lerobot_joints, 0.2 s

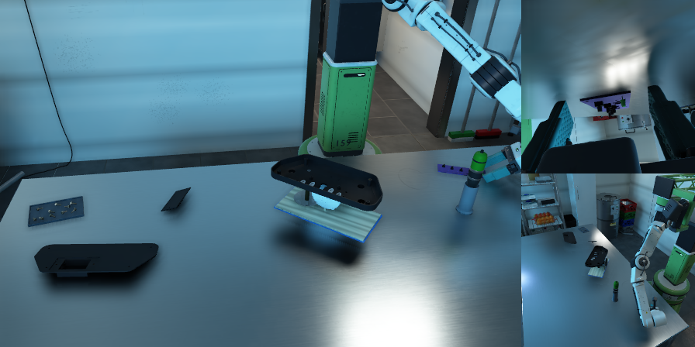R joints -24 66 -122 48 -79 100 -171, 575 270 18, -30 -71 -64, 92 -39 0, 75. Torso joints 490. Base. Camera 1737 -635 844, -83 12 -55, 14 99 0
{"j1.pos": -24.5, "j2.pos": 65.9, "j3.pos": -121.8, "j4.pos": 48.0, "j5.pos": -79.3, "j6.pos": 100.5, "j7.pos": -170.6, "grip.pos": 80, "t1.pos": 489.7, "forward.pos": 0.0, "left.pos": 0.0, "turn_left.pos": 0.0}

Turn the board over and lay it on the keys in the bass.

{"j1.pos": -24.1, "j2.pos": 65.9, "j3.pos": -121.8, "j4.pos": 48.5, "j5.pos": -79.4, "j6.pos": 100.0, "j7.pos": -170.5, "grip.pos": 78, "t1.pos": 489.5, "forward.pos": 0.0, "left.pos": 0.0, "turn_left.pos": 0.0}
